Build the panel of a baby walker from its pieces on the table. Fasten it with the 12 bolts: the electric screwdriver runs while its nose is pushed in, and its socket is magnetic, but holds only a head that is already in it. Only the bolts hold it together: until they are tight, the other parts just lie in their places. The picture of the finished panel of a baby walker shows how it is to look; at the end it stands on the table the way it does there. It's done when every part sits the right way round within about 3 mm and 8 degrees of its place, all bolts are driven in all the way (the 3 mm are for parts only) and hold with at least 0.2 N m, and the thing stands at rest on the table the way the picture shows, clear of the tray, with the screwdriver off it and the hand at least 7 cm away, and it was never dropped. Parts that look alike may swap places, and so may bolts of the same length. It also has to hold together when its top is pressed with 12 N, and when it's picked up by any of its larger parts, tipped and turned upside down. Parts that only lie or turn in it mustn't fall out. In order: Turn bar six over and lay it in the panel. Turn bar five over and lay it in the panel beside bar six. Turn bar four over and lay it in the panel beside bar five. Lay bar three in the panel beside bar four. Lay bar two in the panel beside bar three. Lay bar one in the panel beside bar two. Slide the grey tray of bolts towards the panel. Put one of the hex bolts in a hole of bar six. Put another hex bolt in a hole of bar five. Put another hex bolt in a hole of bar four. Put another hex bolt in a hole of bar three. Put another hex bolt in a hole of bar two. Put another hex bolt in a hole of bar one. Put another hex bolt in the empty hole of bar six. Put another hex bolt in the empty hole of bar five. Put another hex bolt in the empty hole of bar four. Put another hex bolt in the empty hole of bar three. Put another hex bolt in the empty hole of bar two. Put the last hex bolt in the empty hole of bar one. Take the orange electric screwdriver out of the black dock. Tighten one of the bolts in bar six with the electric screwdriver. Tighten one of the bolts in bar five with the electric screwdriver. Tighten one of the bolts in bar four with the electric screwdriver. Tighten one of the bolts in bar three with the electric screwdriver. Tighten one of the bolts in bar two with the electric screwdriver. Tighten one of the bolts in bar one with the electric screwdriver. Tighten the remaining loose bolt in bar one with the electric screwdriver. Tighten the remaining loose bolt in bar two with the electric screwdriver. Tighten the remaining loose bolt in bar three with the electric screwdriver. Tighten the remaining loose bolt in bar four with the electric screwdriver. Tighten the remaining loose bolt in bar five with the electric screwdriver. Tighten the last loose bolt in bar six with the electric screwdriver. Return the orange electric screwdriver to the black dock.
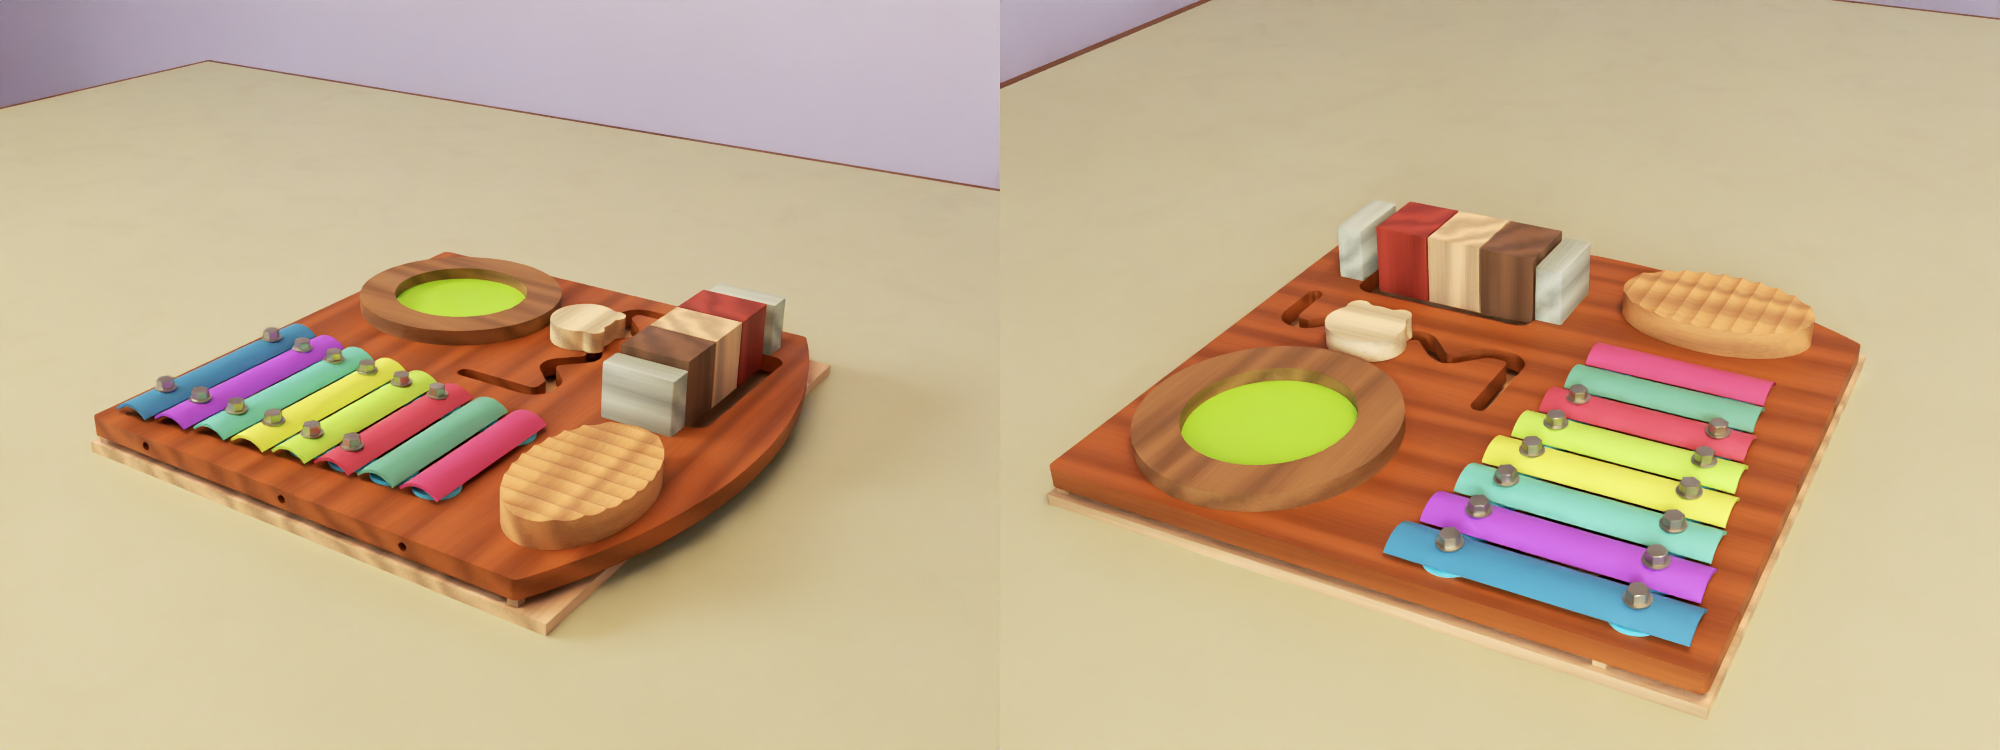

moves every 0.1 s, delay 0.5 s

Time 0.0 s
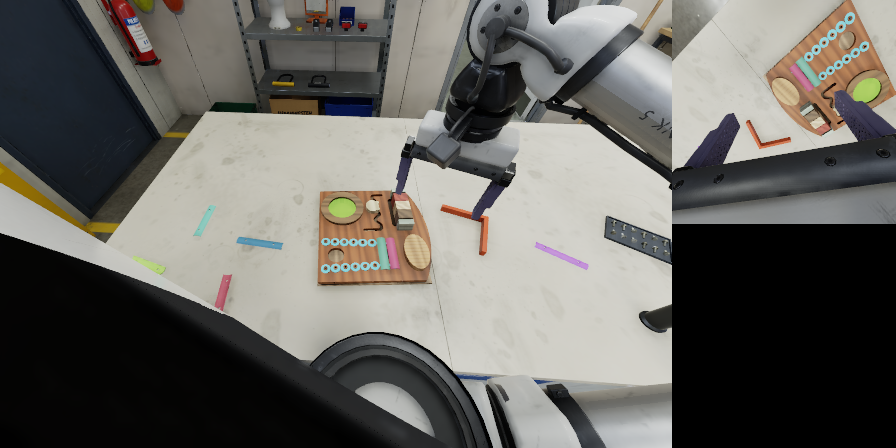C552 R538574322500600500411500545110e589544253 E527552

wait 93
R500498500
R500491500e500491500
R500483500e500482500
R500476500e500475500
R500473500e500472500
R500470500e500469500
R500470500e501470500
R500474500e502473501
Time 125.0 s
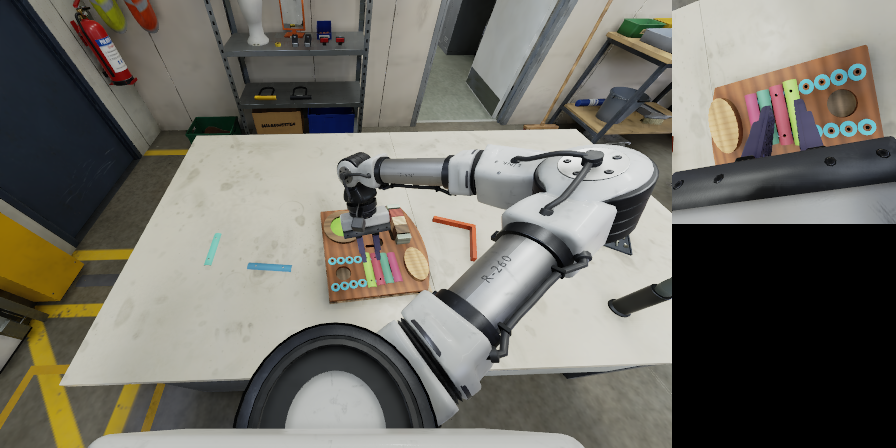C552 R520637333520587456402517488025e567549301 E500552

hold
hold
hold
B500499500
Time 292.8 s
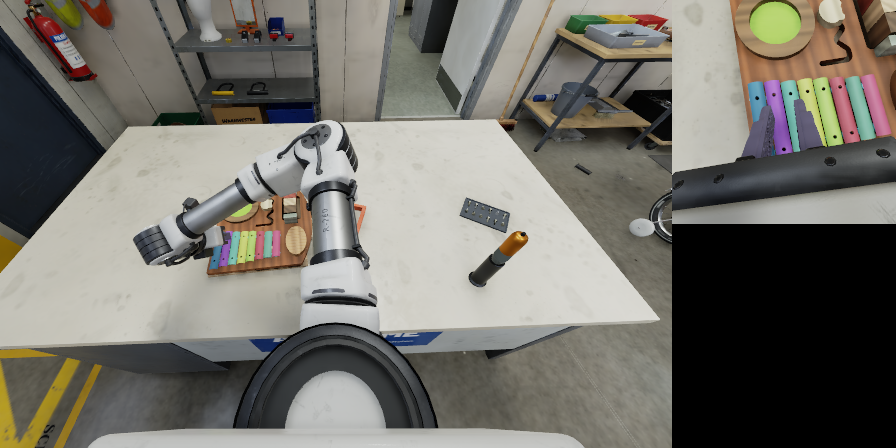C552 R416646355507578562598482511024e493566342 E500552

B508458500
B508456499
B508455499
B508454500
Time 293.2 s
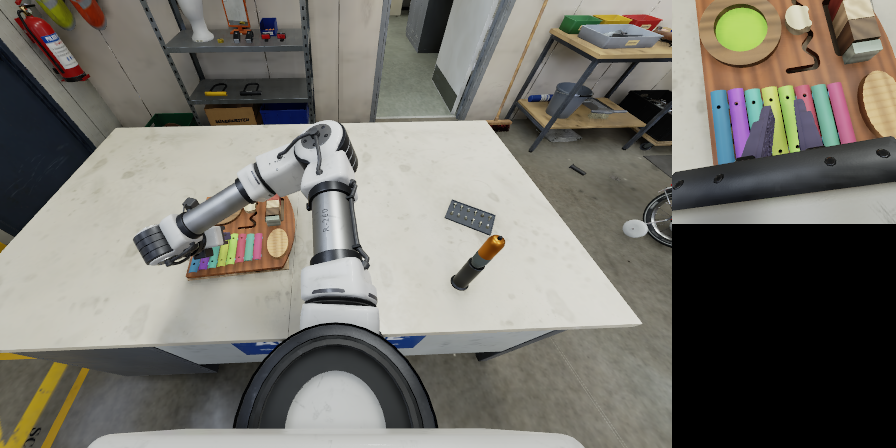C552 R416646355507578562598482511024e493566342 E500552

B509454500
B509454500
B508455500
B508456500
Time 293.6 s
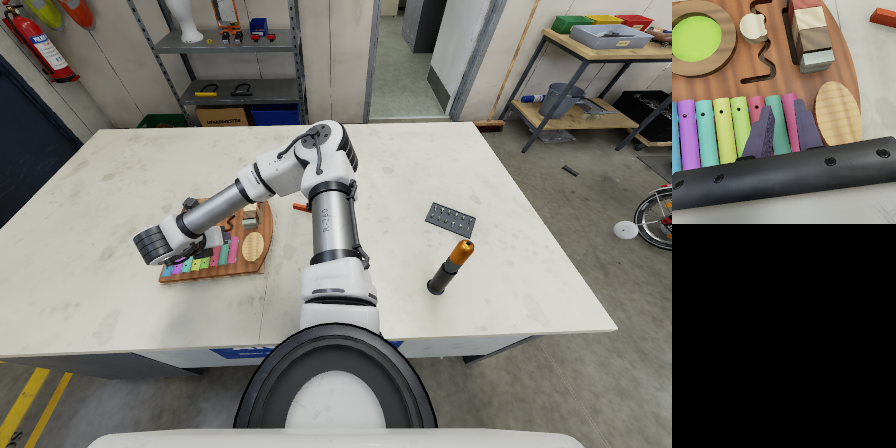C552 R416646355507578562598482511024e493566342 E500552

B508457500
B508459500
B507461500
B507464500
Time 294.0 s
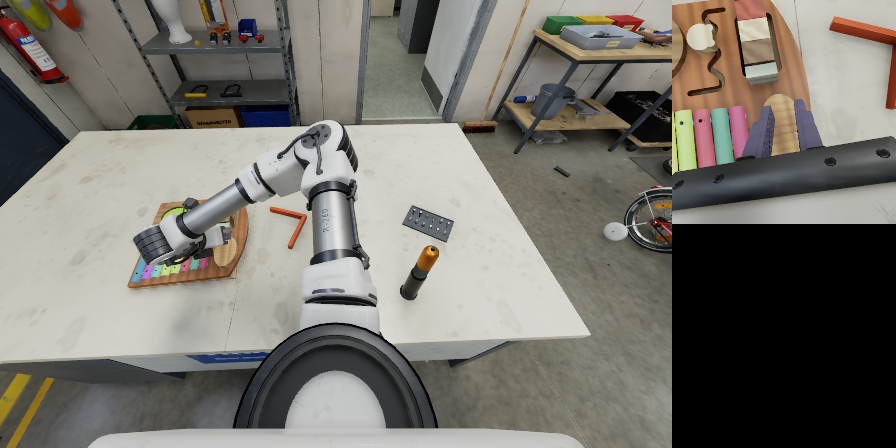C552 R416646355507578562598482511024e493566341 E500552

B506466500
B506470500
B505473500
B504477500
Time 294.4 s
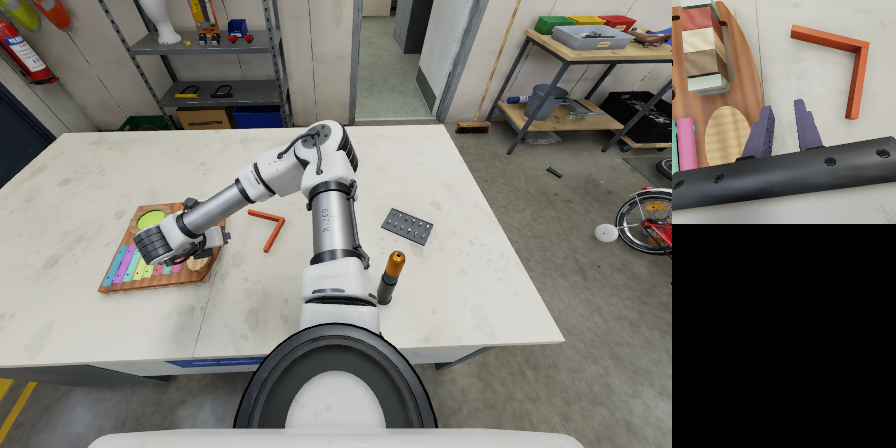C552 R416646355507578562598482511024e493566341 E500552

B503480500
B503485499
B502489500
B501493500
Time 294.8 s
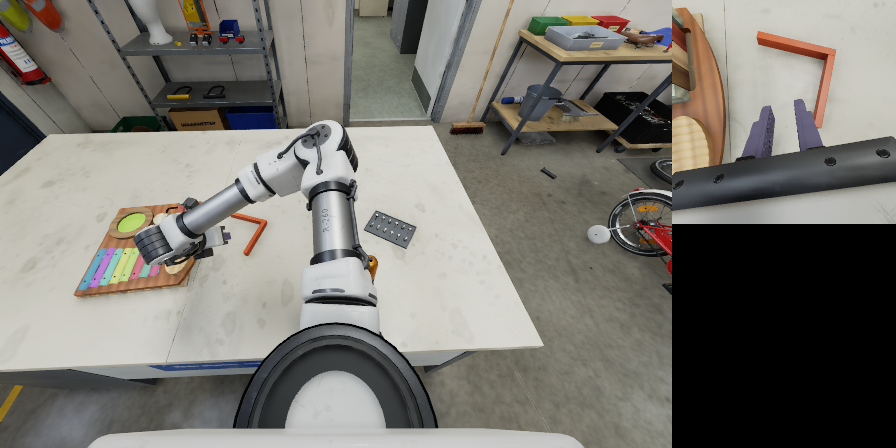C552 R416646355507578562598482511024e493566342 E500552

hold
hold
hold
hold
